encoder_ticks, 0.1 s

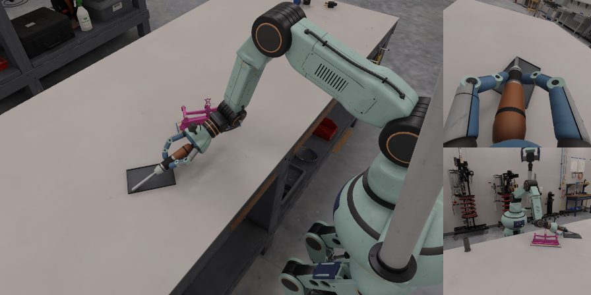R joints 1 56 99 101 66 -58, 533 218 55, 30 89 -33, 89 -38 -24, 22, tips 0 -25 144, 15 8 142, -15 7 142. Torso joints 253. Base. Camera -14 659 836, 42 -54 -73, -79 -61 -1
2056,2687,3169,3200,2803,1383,22,0,-25,144,15,8,142,-15,7,142,253,0,0,2048

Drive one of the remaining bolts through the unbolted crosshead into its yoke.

2051,2681,3166,3194,2791,1186,7,-1,4,127,-1,-8,130,5,-12,125,253,0,0,2048
